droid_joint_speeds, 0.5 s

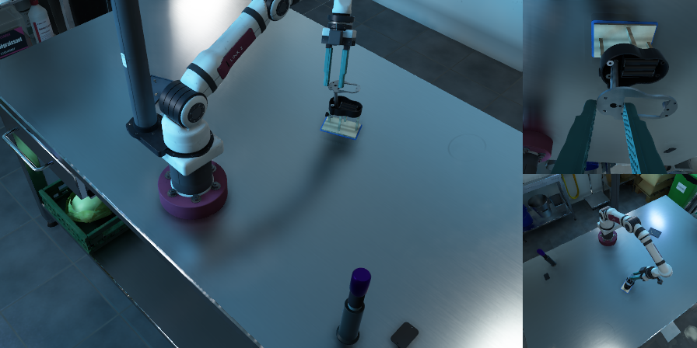R joints -2 58 52 -57 117 124, 444 -60 145, -41 -32 -86, 40 -91 15, 29. Camera -563 -808 1102, 48 49 -73, 72 -70 1

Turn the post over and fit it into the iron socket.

[0.07, 0.12, -0.23, -0.04, 0.22, -0.29, 1.00]
